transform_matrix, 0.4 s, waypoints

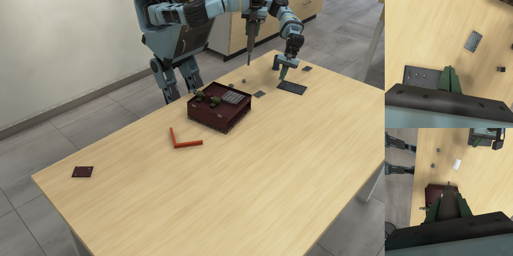R 460 4 1134, 0 0 -100, 87 49 0, 36. L 545 210 841, -1 -32 -95, -98 -19 7, 2. Base. Camera 1353 -1272 1768, -56 55 -62, 70 71 0
right matrix: -0.492 0.870 0.000 0.460 0.870 0.492 -0.001 0.004 -0.001 0.000 -1.000 1.134; gripper: 0.036
left matrix: 0.203 -0.979 -0.007 0.545 -0.928 -0.190 -0.321 0.210 0.313 0.072 -0.947 0.841; gripper: 0.002
base: 0.000 0.000 0.000

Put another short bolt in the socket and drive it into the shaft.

right matrix: -0.492 0.870 0.000 0.460 0.870 0.492 -0.002 0.004 -0.002 -0.001 -1.000 1.135; gripper: 0.000
left matrix: 0.116 -0.993 -0.015 0.508 -0.649 -0.065 -0.758 0.116 0.752 0.098 -0.652 0.878; gripper: 0.000
